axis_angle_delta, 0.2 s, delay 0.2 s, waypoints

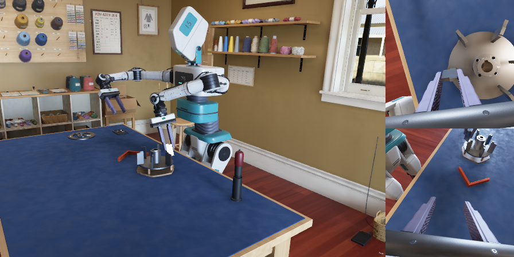R 470 -243 209, -18 68 -71, 97 26 0, 62. L 405 271 108, -11 27 -96, 98 -12 -15, 33. Base. Camera 1181 1606 622, -55 -79 -26, -83 56 3

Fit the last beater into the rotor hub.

right position: 0.0 -0.1 0.0; rotation: -0.58 0.19 -0.79 0.6
left position: 0.0 0.1 -0.9; gripper: 2.3
base: 0.0 0.0 0.0
